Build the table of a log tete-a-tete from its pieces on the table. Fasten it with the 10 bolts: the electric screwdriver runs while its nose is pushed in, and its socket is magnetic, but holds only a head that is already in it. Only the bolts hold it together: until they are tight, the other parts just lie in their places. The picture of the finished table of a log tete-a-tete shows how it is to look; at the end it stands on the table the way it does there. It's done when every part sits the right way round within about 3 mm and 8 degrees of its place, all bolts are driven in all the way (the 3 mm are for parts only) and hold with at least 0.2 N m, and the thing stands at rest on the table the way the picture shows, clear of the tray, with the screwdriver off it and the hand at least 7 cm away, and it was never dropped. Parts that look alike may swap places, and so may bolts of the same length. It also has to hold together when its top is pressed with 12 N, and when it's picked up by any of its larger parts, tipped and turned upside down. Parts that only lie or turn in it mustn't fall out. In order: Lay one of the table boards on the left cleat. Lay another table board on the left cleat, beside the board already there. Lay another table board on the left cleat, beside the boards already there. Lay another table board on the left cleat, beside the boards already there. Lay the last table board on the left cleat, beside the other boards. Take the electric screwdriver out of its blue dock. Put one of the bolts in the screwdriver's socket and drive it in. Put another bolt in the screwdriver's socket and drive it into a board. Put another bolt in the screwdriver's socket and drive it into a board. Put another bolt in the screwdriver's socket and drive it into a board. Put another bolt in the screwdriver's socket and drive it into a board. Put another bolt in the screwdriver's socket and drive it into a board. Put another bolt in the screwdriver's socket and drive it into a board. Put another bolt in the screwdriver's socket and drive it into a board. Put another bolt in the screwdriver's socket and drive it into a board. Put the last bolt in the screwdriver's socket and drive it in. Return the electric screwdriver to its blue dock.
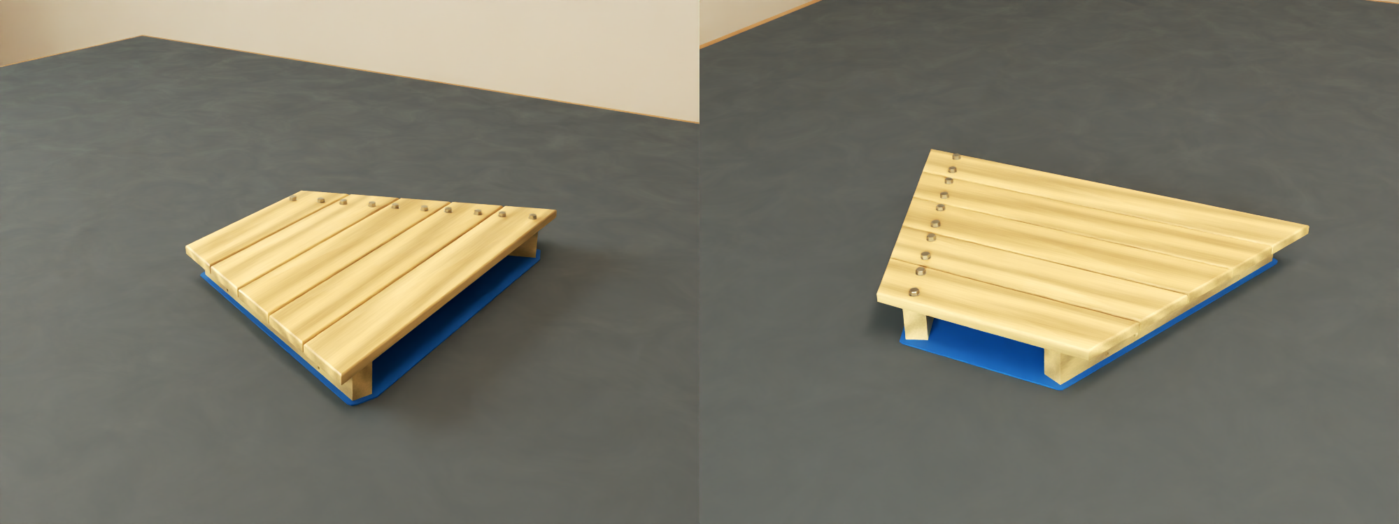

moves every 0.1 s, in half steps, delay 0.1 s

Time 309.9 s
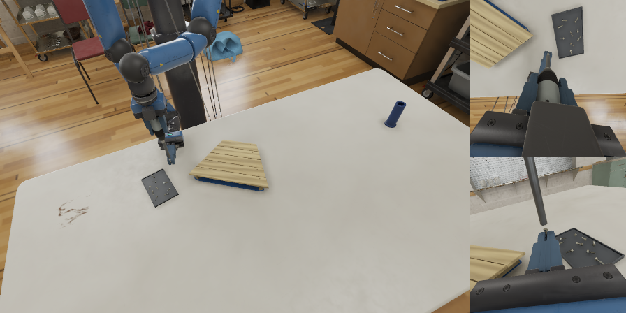C549 R431688408512509401401500488002e386616488 L431648409500600501401500484033e468599478

L500506500
L500502500
L500502502
L500502500
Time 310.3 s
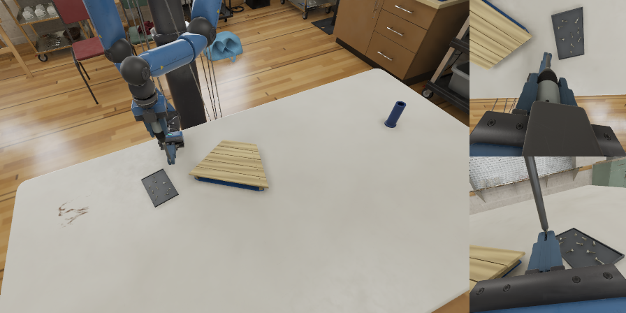C549 R431688408512509401401500488002e386616488 L430650408500600501401500484033e468599478

L500502502
L500504502
L500506502
L500508502
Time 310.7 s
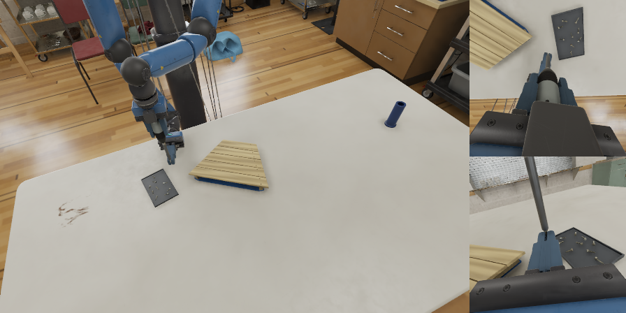C549 R431688408512509401401500488002e386616488 L430650408500600500401500484033e468600478

L500510502
L500512502
L500512502
hold
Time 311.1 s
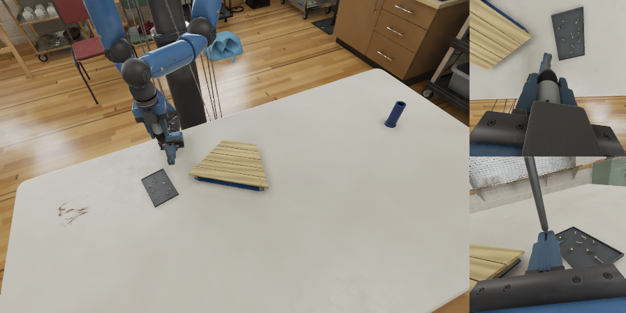C549 R431688408512510401401500488002e386616488 L430651408500600500401500484033e468600478

hold
L500502502
L500500502
L500500502
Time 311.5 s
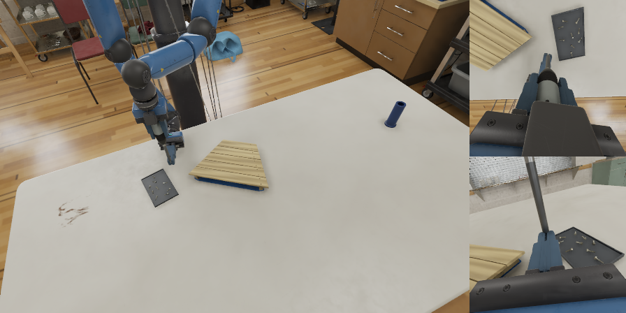C549 R431688408512509401401500488001e386616488 L430652408500600500401500484033e468599478

L500498504
hold
hold
hold
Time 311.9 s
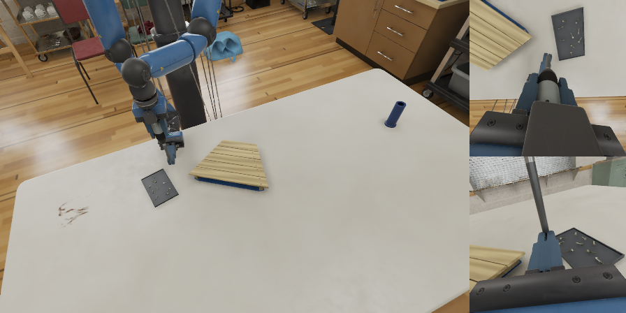C549 R431688408512509401401500488002e386616488 L430651408500600500401500484033e468600479

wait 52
R500498500500500500514
R500498500500500500507
hold
hold
L500500500
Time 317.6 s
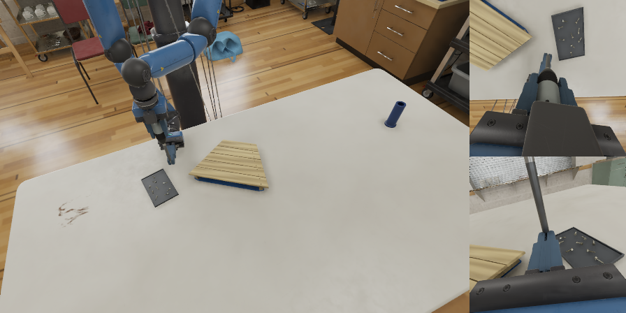C549 R431688408512509401401500488006e385616488 L430651408500600500401500484033e468600479

hold
hold
R498500506
R497500514
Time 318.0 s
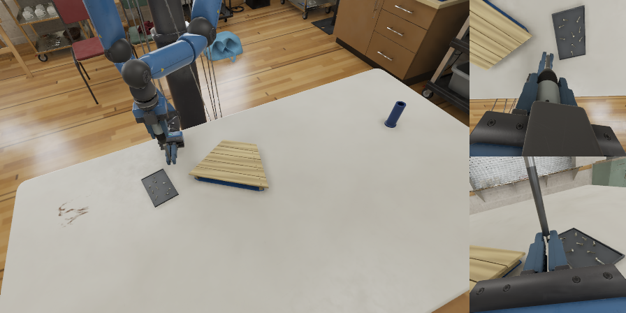C549 R431688408512509401401500488010e385616488 L430652409500600501401500484033e468600479

R497496524502500498500
R495494528504500496500
R493494526509502488500 L504496496
R491496516517506477500 L514494491
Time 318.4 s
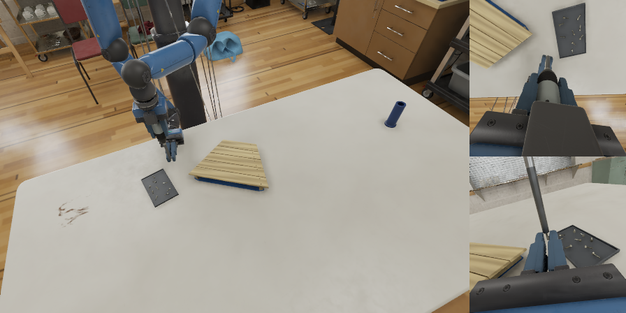C549 R430687412512511401401501488008e382615489 L430652409500600503401500484032e468599478

R492504500524508467500 L538494490
R493508486530510461500 L561496483
R493508480534512458500 L581502478
R493508480534516458500 L593506476
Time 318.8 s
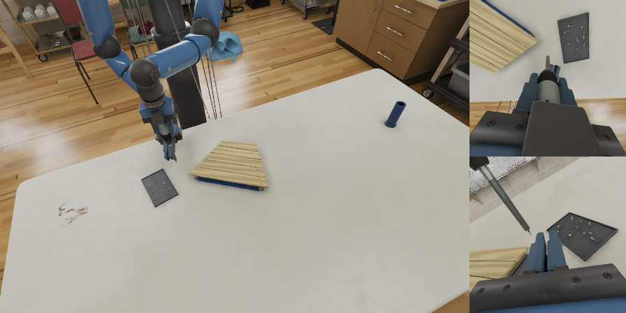C549 R428688412510526404404526497008e374614494 L438651406500600500401500484032e471601478

R493508480534518460500 L599508475
R493508478534520460500 L599506475
R491508480532524462500 L597504475
R491508480532526464500 L597504473
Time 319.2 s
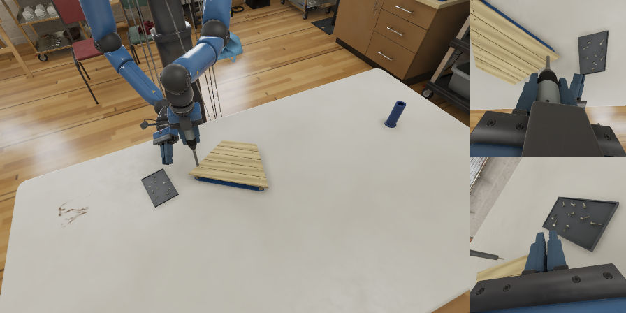C549 R427690408509548413418553520008e374613501 L460653401499600501401499484032e480602477

R493508480532526464500 L599502471
R493508480532530464500 L599502471
R493508480534532466500 L599502473
R493508482535534470500 L597502473
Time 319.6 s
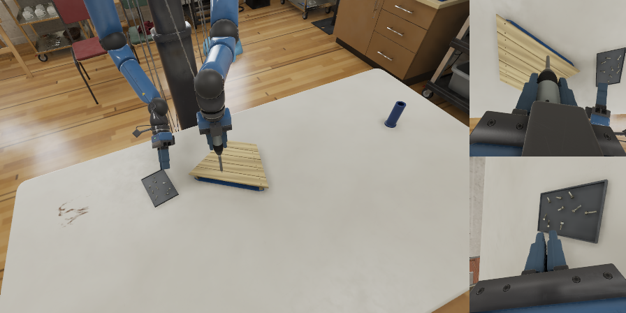C549 R425692403508566425442564550008e379613503 L482654395499600501401500484032e488600474

R493508484533536472500 L597504475
R493508484533538474500 L595504478
R493506484533540476500 L583508482
R493506484533542478500 L565510487
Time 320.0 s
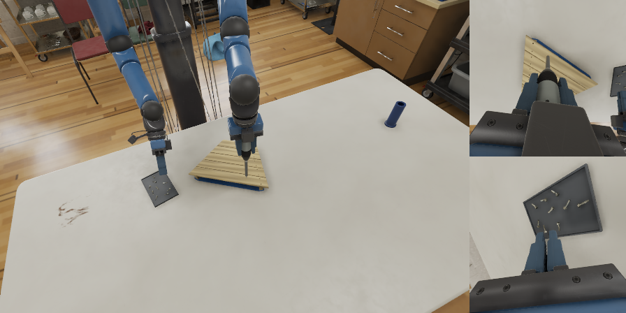C549 R423693399506582443473557578008e385615498 L504656389499600501401499484032e497596468

R491506482531542481500 L538512492
R491504482531542485500 L516512497
R491504484531544487500 L504508500
R491504484530546489500 L500504500
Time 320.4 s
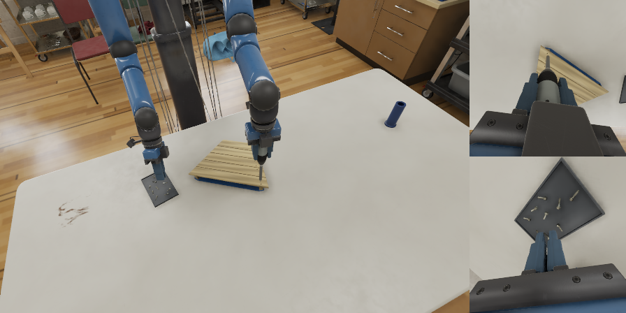C549 R422695395504593463509537593008e391616487 L514659387500600500401500484032e501594466

R491504484530546493500 L500502500
R491504484530546495500 L500500500
R491506484528544497500
R493508486526540497500
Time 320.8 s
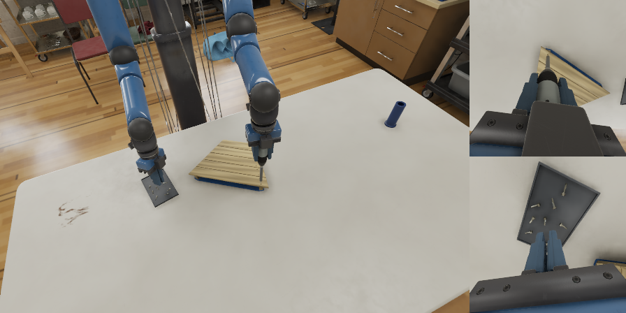C549 R420696391501599484544514589008e396615473 L514660387500600500401500484032e502593465

R496512490520530499500
R496516496512518499500
R496514500506508500500
R498510500
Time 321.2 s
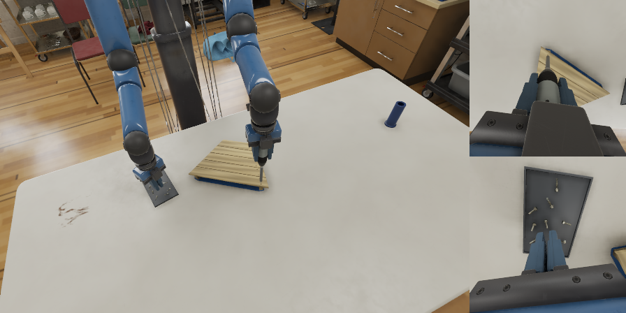C549 R419699388500600500564500577008e399613461 L514660387500600500401500484032e502594465

hold
R500500500
hold
hold
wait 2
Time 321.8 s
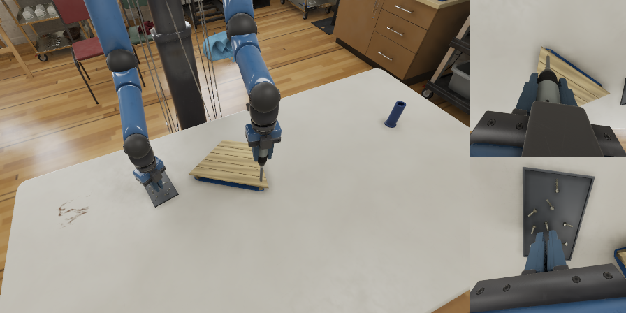C549 R419701388500600500564500577008e399613460 L514660387500600500401500484032e502594465

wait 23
L500498502
L500500502
L500500500
L500500500
L500502500
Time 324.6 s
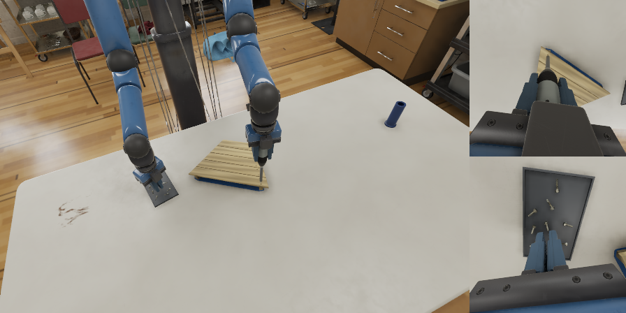C549 R419700388500600500564500577008e399613460 L514661387500600500401500484032e502594465

L500504500
hold
L500498500
hold
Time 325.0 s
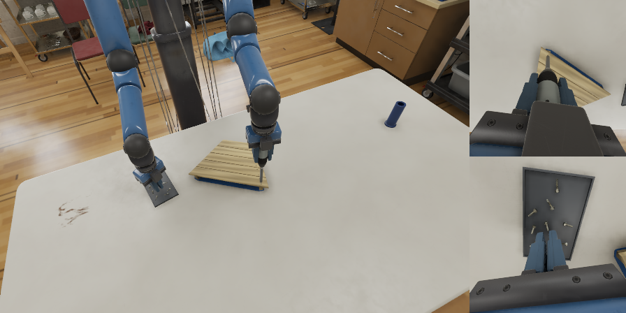C549 R419700388500600500564500577008e399613460 L514662387500600500401500484032e502593465

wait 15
R498502502500502500500 L500500500
R498508502 L502506500
R496512504 L502506502
R496514506 L500502502
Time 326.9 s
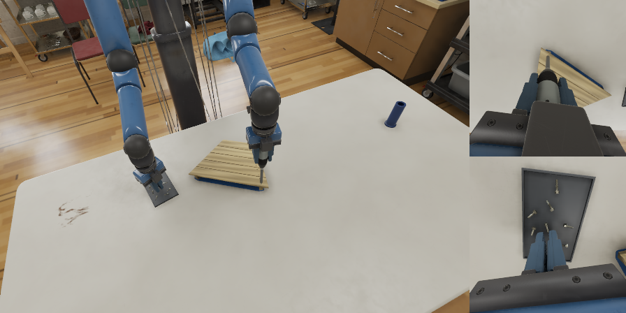C549 R418702388500600500565500576008e399613460 L514663387500600500401500484032e502593465

R498514504
R500510502
R500506500
R500504500
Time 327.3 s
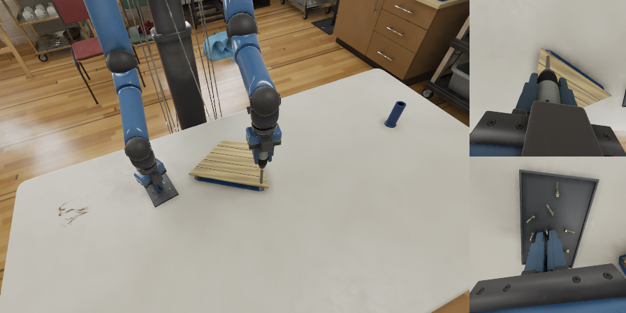C549 R418705389500600501565500576008e399612459 L514663387500600500401500484032e502593465

R498504500
R498504500
R500502500
hold
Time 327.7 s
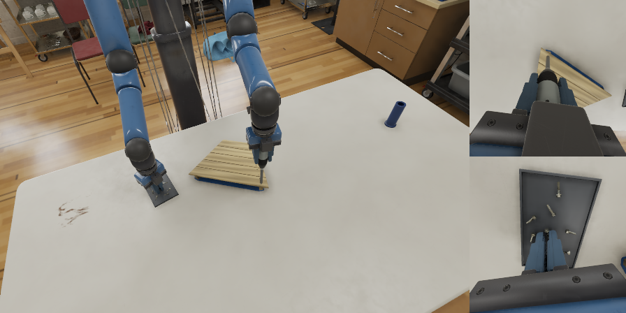C549 R418705389500600500565500576007e399612459 L514663387500600500401500484032e502593465

hold
R500502502500500500492
hold
L500498500
hold
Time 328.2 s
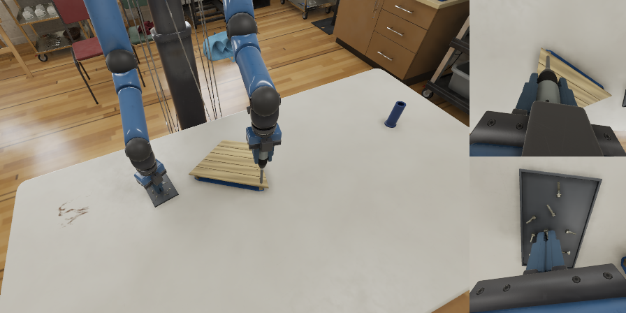C549 R418705389500600500565500576002e399612459 L514663387500600500401500484032e502593465

hold
hold
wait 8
R500498502 L500500500
R500492502 L500502500
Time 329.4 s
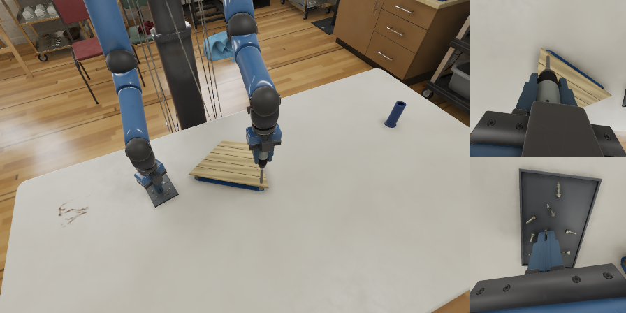C549 R418705389500600500565500576002e399612459 L514663387500600500401500484032e502593465

R502482500498498500500 L500502500
R500474502496496500500 L500504500
R500472504490486500500 L500506502
R502476506484476501500 L500508504
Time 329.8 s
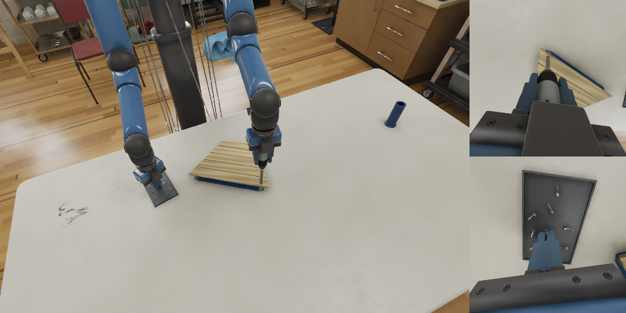C549 R418701389500600498563502578002e398613462 L514664386499600501401500484032e502592464

R506484508480466501500 L500510502
R510492510474458503500 L500512502
R510496510470454505500 L500512502
R510496510470454507500
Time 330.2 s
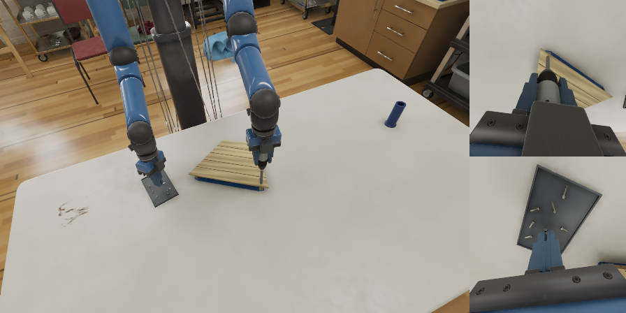C549 R420698391501598481538517591002e396615473 L514665387500600500401500484032e502592464

R510494510470454509500
R510494510469454513500
R510494510469456515500
R510494510469458517500 L500510502
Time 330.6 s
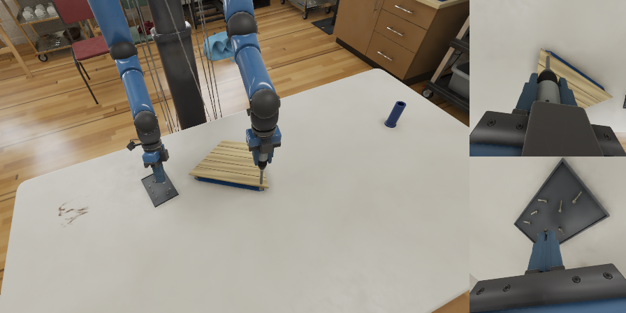C549 R422697394504591459502541591002e391616486 L514665387500600500401500484032e502592464

R510494510467458520500
R508494510467460522500 L500510502
R509492512469462523500
R509490512469464527500 L500510502
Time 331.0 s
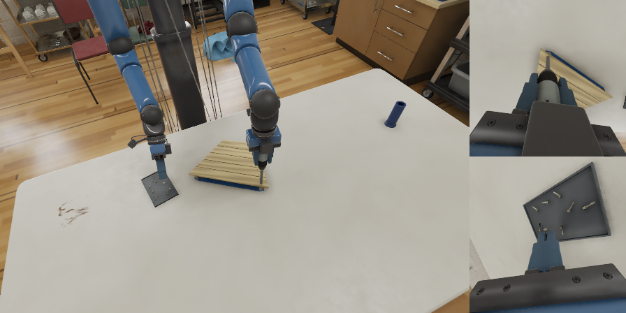C549 R424695396506579439467559574002e387615495 L514665387500600500401500484032e502592464

R509492512467466530500
R511492512467466530500 L500510502
R511490514467468532500
R511490512466472536500 L498510502
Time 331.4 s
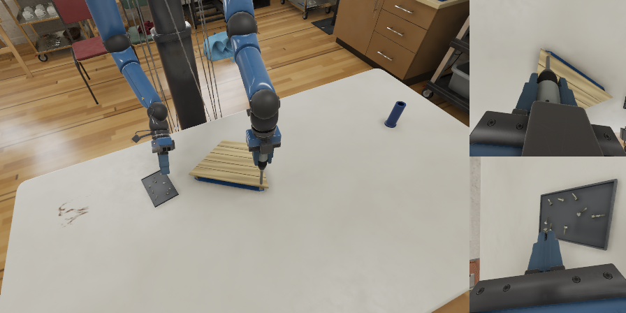C549 R426693399509564423437563545002e382614500 L514665387500600500401500484032e502592464

R509490512466474538500
R509490512466474538500
R509490514466478540500
R511488514466480540500
